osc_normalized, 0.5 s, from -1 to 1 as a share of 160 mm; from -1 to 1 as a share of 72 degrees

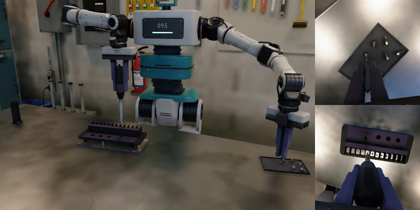R 448 -100 233, 0 0 -100, 1 -100 0, 33. L 499 529 44, 0 0 -100, 61 80 0, 9. Base. Camera 1460 332 495, -92 -25 -29, -26 97 0

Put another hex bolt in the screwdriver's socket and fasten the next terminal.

[0.002, 0.001, -0.169, 0.000, 0.000, 0.000, 1.00, -0.021, 0.012, -0.142, 0.000, 0.000, 0.000, 0.85, 0.000, 0.000, 0.000]
